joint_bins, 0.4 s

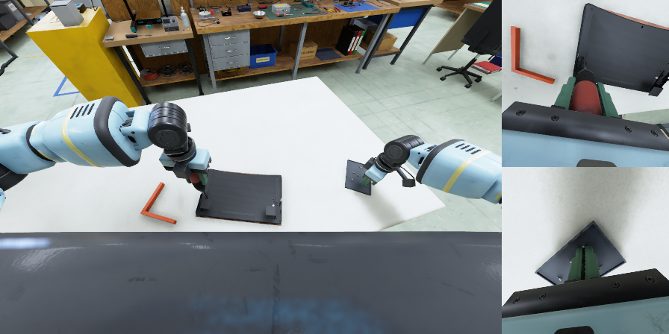R joints 79 62 -84 83 78 -67 -18, 473 -454 775, 0 0 -100, -64 77 0, 3. L joints 98 42 -89 119 80 -89 70, 402 163 924, -2 -1 -100, -12 -99 1, 36. Torso joints 460. Base. Head 0 56. Camera 151 0 1365, 56 0 -83, 0 -100 0

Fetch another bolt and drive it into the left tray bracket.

128 128 128 128 128 128 128 0 127 128 127 128 126 128 129 0 128 128 128 128 128 128
